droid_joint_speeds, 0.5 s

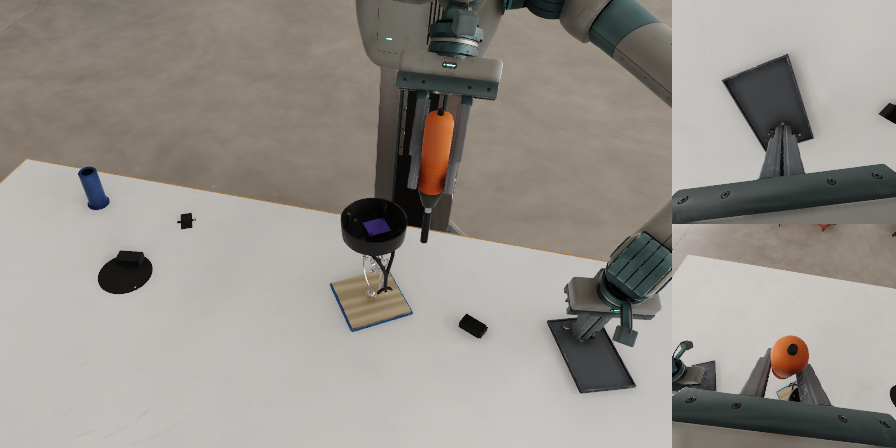R joints 112 6 -94 98 -103 86 -87, 650 90 1129, 57 0 -82, 0 -100 0, 36. L joints 66 52 -80 88 -93 92 44, 557 382 778, -28 -5 -96, 16 -99 0, 2. Torso joints 687. Base. Camera 1274 125 1626, -71 -19 -68, -26 97 -1

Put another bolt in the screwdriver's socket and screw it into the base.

[0.00, 0.00, 0.00, 0.01, 0.00, 0.00, 0.00, 0.79, 0.09, 0.08, 0.13, 0.17, 0.16, 0.02, -0.21, 1.00, 0.000, 0.000, 0.000, 0.000]
